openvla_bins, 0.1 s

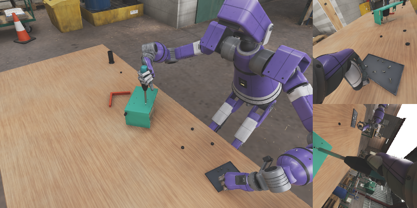R -93 -97 977, -69 68 -27, 68 47 -55, 0, tips 64 96 78, 21 40 88, 5 33 79, -11 25 61. L 308 336 867, 6 56 83, 99 10 -14, 0, tips 18 -36 106, 18 -59 108, 7 -43 74, -10 -40 66. Base. Camera 845, 0 -76 -65

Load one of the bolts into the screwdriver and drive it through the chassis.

128 129 129 128 128 128 0 128 128 128 128 128 128 128 128 128 128 128 128 128 128 128 128 128 128 2 128 128 128 128 128 128 128 128 128 128 128 128 128 128 128
